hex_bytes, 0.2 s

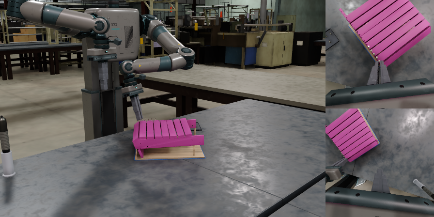R -256 270 1463, 0 100 0, -61 0 -79, 0. L -122 468 1673, 23 96 -15, -45 -3 -89, 6. Base. Camera 582, 0 24 97, 100 1 0

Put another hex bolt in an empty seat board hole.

800800800800800800FF2800800800800800800FFC800800800
